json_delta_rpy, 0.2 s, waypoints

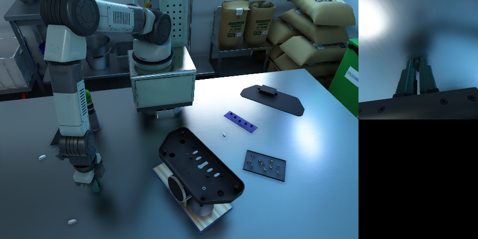R 398 -289 781, 0 0 -100, -95 32 0, 11. Camera 883 -114 1517, -70 16 -69, 20 98 2

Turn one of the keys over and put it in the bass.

{"arm": {"position": {"x": 1.4, "y": 12.2, "z": 30.7}, "rotation": {"roll": 0.0, "pitch": 0.0, "yaw": 1.8}, "grip": 0.09}}
